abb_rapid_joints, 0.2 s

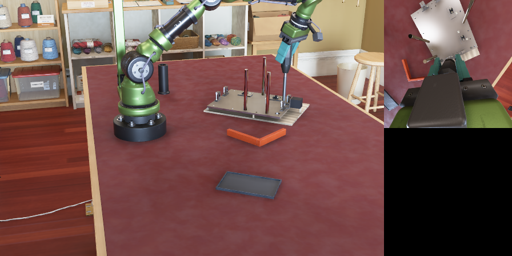R joints -8 46 -27 54 -101 -125 88, 497 35 206, -22 32 -92, 83 56 0, 37. Camera -162 -1522 617, 20 91 -37, 98 -22 -1
MoveAbsJ [-8.5,45.9,-26.6,53.7,-100.9,-125.3,88.0], vmax, fine, tool0;
g_MoveTo 36.8;

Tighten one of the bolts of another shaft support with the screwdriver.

MoveAbsJ [-8.5,45.9,-26.6,53.6,-100.9,-125.4,88.2], vmax, fine, tool0;
g_MoveTo 20.4;
